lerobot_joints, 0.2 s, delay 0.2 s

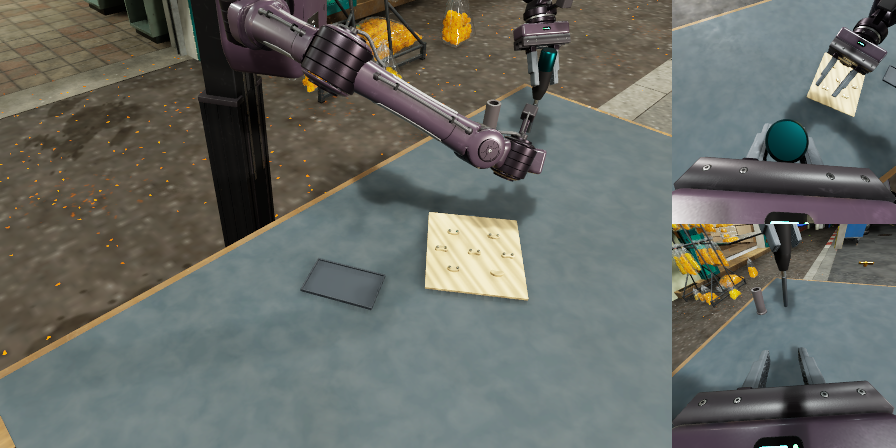R joints 95 41 -131 67 8 55 -101, 633 -145 160, 9 87 -48, 99 -10 0, 40. L joints 107 25 -109 71 -48 26 -94, 668 28 262, 26 -51 -82, -89 -45 0, 35. Torso joints 692. Base. Camera 550 -1186 772, -23 74 -64, 96 29 -1
{"right_j1.pos": 95.3, "right_j2.pos": 41.0, "right_j3.pos": -130.9, "right_j4.pos": 67.1, "right_j5.pos": 8.4, "right_j6.pos": 55.1, "right_j7.pos": -101.3, "right_grip.pos": 36, "left_j1.pos": 107.5, "left_j2.pos": 24.6, "left_j3.pos": -108.5, "left_j4.pos": 70.7, "left_j5.pos": -47.8, "left_j6.pos": 25.5, "left_j7.pos": -94.4, "left_grip.pos": 32, "t1.pos": 692.4, "forward.pos": 0.0, "left.pos": 0.0, "turn_left.pos": 0.0}

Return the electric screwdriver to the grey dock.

{"right_j1.pos": 95.3, "right_j2.pos": 41.1, "right_j3.pos": -131.0, "right_j4.pos": 67.2, "right_j5.pos": 8.3, "right_j6.pos": 55.0, "right_j7.pos": -101.4, "right_grip.pos": 36, "left_j1.pos": 109.2, "left_j2.pos": 36.1, "left_j3.pos": -108.3, "left_j4.pos": 81.9, "left_j5.pos": -48.7, "left_j6.pos": 23.6, "left_j7.pos": -95.6, "left_grip.pos": 0, "t1.pos": 692.5, "forward.pos": 0.0, "left.pos": 0.1, "turn_left.pos": 0.0}
